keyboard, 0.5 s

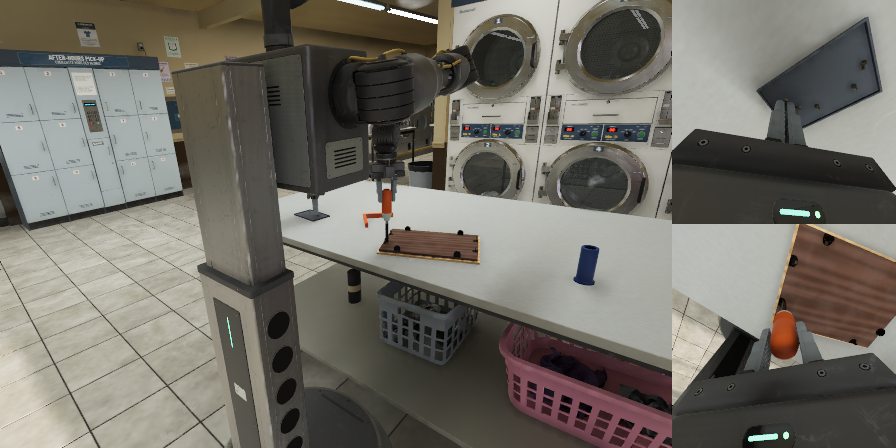R 154 315 1158, 0 100 0, 99 0 15, 34. L -113 459 1516, 0 100 0, 10 0 99, 2. Base. Camera 492, -2 32 95, 100 5 0

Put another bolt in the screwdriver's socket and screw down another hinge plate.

R> f3 x10 L> d52 r24 s43 k2 e34 l6 x1
